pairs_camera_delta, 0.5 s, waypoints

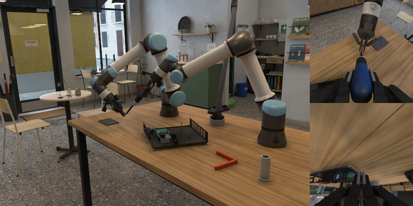R -215 66 1783, 67 74 4, 19 -22 96, 2. L -67 -70 1723, -62 73 29, 1 -36 93, 32. Camera 567, -3 -97 -22

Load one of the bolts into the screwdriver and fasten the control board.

R: position x=+0 y=-1 z=+0 grip=-2 | L: position x=+0 y=+2 z=+1 rotation rx=+0.0 ry=+0.0 rz=+0.2 grip=-32
